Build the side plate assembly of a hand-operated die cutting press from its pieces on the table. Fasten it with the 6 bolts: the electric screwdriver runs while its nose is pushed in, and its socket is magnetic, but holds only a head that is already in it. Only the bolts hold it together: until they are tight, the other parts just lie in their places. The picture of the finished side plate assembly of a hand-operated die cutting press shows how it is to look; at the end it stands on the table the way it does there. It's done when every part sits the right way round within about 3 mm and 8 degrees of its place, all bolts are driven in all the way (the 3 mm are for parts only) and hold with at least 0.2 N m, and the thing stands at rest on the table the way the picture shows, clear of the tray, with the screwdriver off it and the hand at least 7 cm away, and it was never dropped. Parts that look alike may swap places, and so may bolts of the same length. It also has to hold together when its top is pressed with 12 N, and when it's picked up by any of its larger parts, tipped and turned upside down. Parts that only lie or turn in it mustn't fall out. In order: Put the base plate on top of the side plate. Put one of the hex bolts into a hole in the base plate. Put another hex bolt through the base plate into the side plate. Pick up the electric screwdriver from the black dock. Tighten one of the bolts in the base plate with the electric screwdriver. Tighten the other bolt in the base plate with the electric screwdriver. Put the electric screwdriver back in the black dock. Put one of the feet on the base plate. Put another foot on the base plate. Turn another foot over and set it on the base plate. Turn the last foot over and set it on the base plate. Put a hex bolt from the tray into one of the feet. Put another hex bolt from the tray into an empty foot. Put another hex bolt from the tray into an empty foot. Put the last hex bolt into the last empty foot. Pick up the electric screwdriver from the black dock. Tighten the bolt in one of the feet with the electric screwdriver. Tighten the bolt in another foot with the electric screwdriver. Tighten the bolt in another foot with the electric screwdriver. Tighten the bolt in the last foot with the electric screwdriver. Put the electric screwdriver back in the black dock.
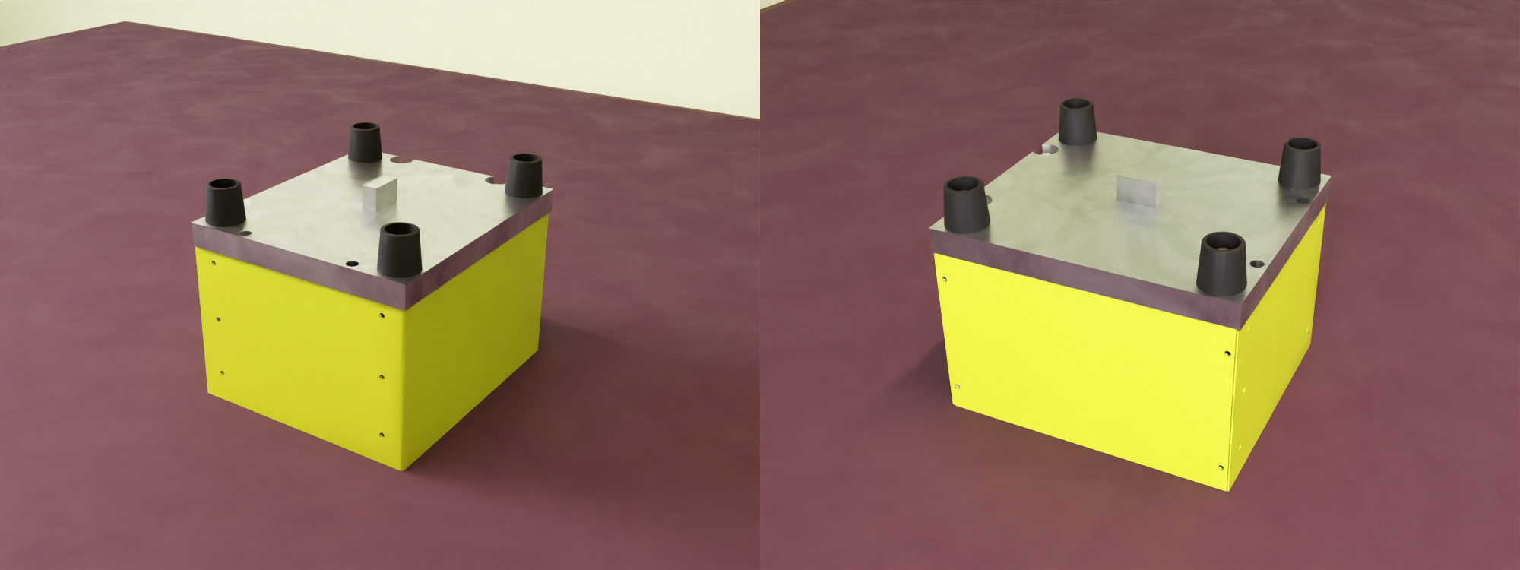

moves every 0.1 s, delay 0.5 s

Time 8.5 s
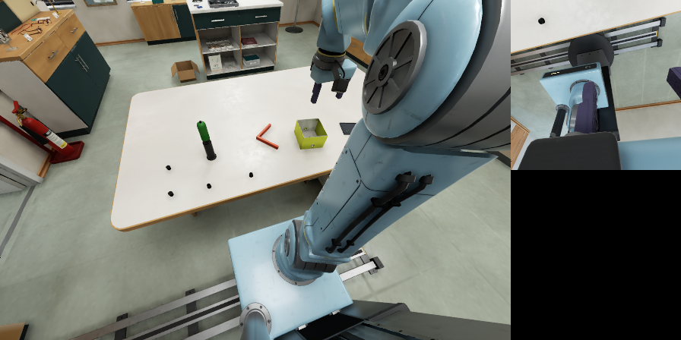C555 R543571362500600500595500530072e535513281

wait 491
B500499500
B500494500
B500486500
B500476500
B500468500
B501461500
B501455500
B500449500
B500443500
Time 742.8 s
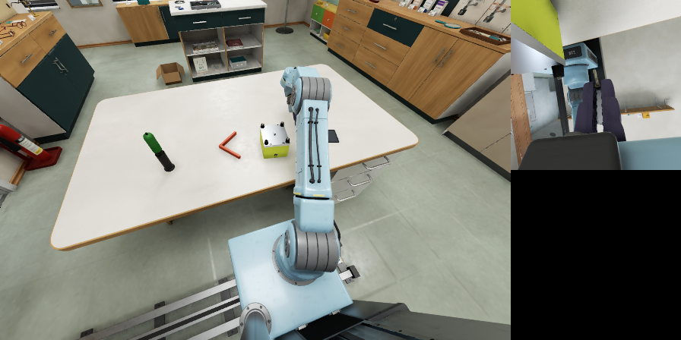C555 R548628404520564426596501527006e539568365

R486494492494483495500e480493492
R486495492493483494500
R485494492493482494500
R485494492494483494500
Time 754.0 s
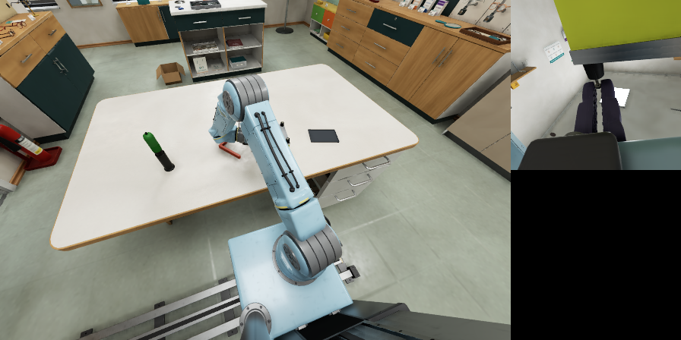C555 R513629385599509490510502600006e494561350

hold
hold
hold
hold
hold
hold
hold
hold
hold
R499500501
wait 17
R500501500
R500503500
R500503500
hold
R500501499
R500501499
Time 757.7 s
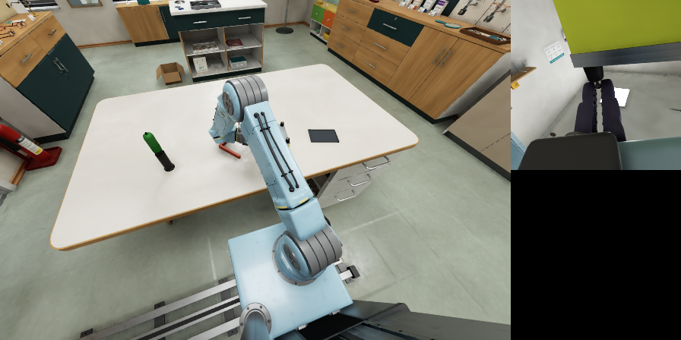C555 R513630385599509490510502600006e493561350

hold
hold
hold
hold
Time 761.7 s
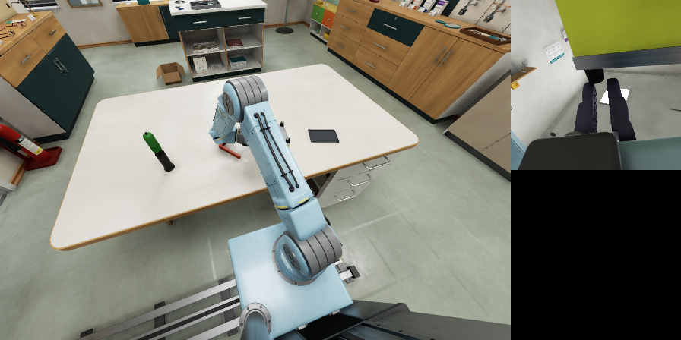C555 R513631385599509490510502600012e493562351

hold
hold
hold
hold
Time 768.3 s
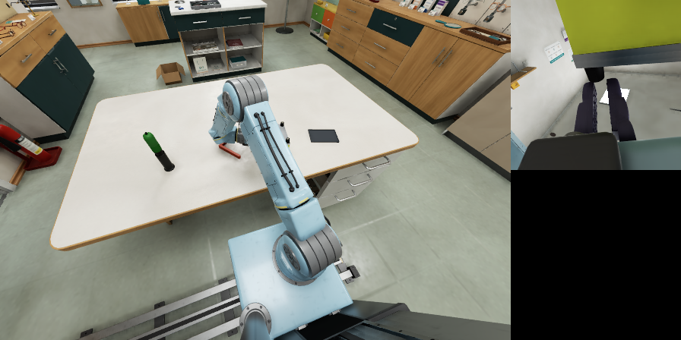C555 R513630384599509490510502600012e493561350

R452489492501501517500
R453489493501501518500e497493492
R454487492502500518500
R455488491502500517500
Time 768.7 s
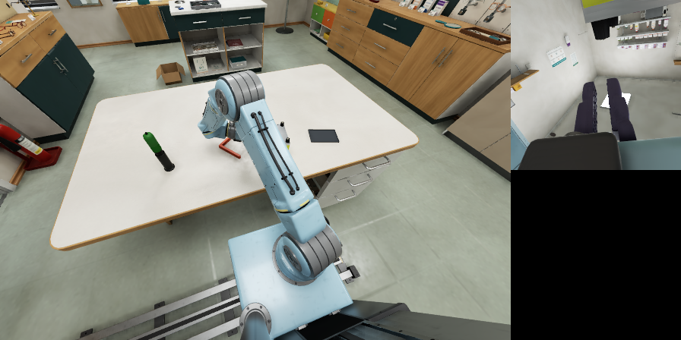C555 R502622382598517490510501600017e490556345

R452490490502501518500e497499496
R452491491502501518500
R451490491502500518500
R449491491502500518500
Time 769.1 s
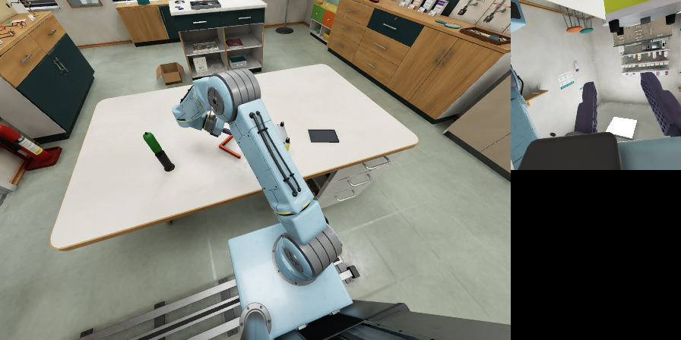C555 R481617378590542491510502600046e488553339

R451492493502500518500
R452490493502501518500e491508500
R451489491502501518500
R452490491502500518500
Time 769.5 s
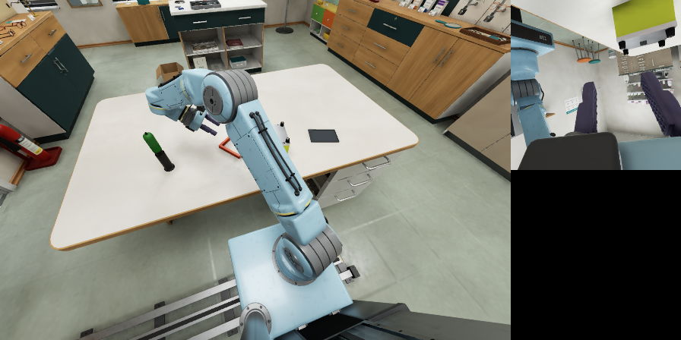C555 R459612374575565492509501600046e486551337

R453489491502500518500
R453488492502500518500
R454489492501500517500
R456491491501501514500
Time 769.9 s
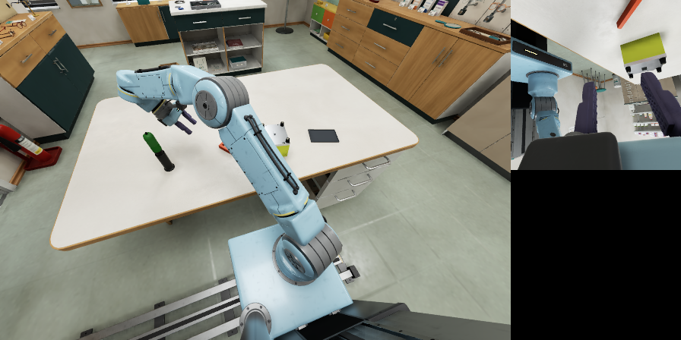C555 R437607370555583494510501600046e481554335

R458496492501501510500
R467503495501500506500
R479511497501500503500
R491513499
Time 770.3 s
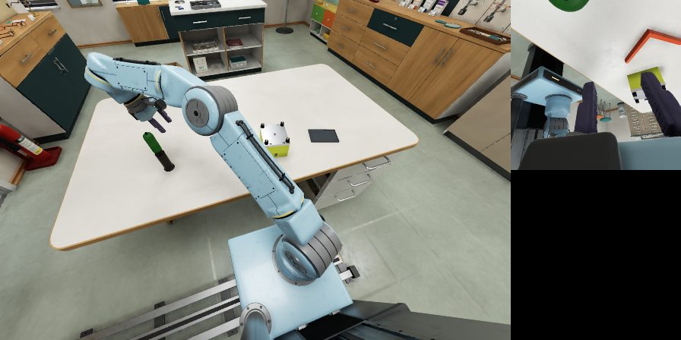C555 R417602366531595497509500600046e475557333

R497507500500500501500
R499502500
hold
hold
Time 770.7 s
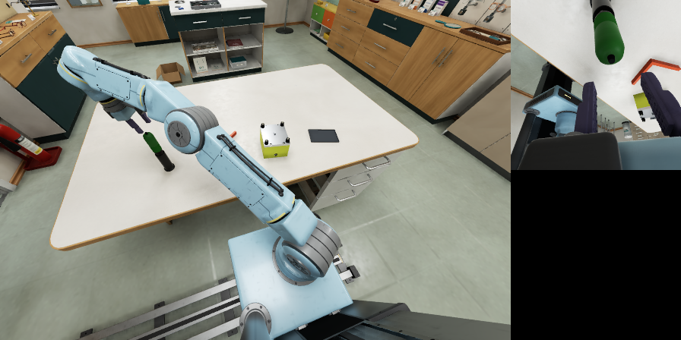C555 R400601363518598498509500600046e463567328

hold
hold
hold
hold
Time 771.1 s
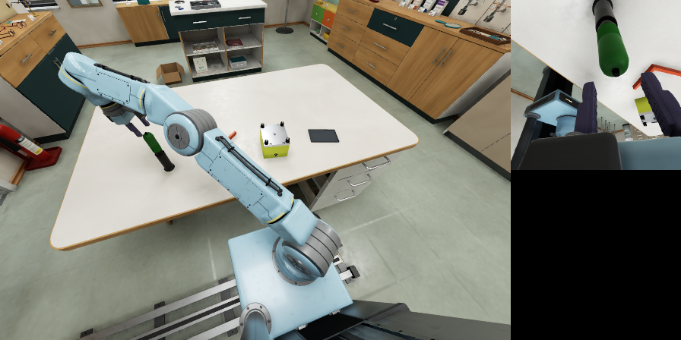C555 R399604363517599498509500600046e462569328

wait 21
R500505500
R500512500
R500520500e508500511
R500526500
R501527501
R501524500
R500518500
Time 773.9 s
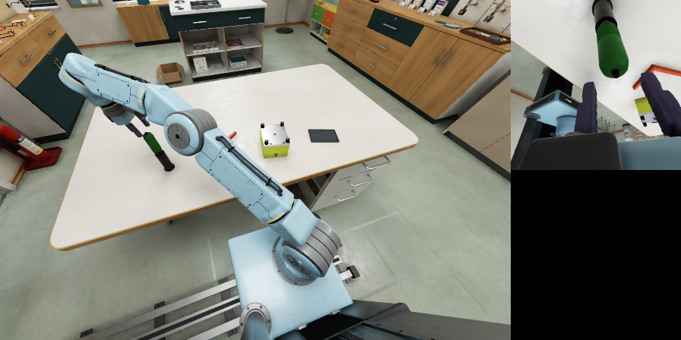C555 R399605363517599498509500600046e462569329

R500512500
R500506500
R500503501
R500501502
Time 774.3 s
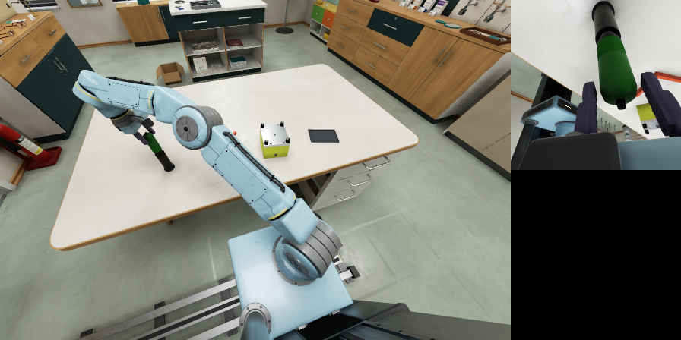C555 R399615363517598498509501600046e466569333

R500500503
R500500503
hold
hold
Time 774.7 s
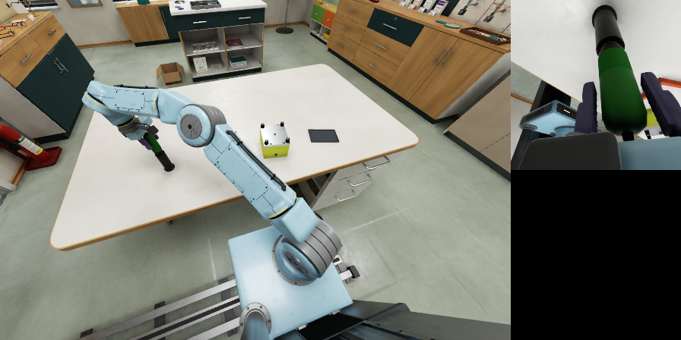C555 R399621363517599498509500600046e467570335

R500500500500500500460
R500500500500500500460
R500500500500500500460
R500500500500500500463
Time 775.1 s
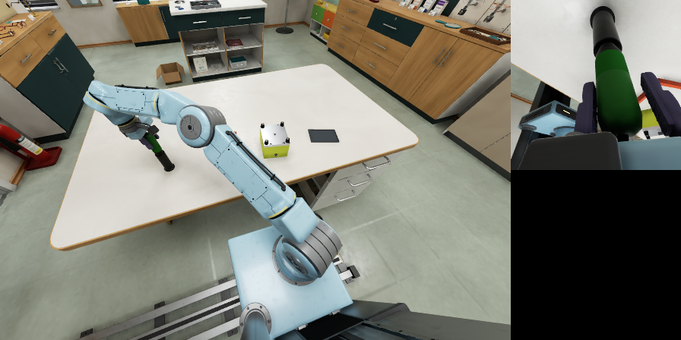C555 R399621364517599498509500600046e466571336

hold
hold
hold
hold
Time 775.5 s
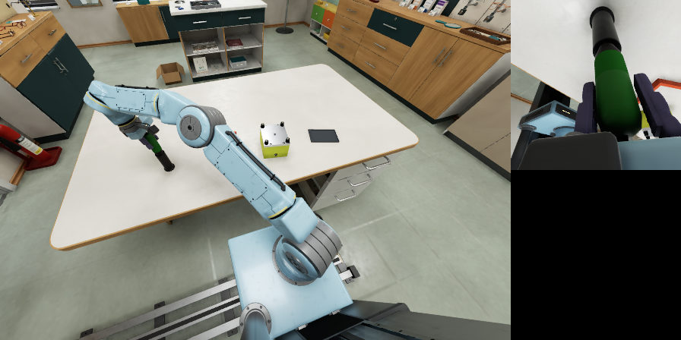C555 R399621364517599498509500600037e466571336

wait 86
R500497500
R500489499
R502477498
R507465494
R513458491
R520454488e521468495
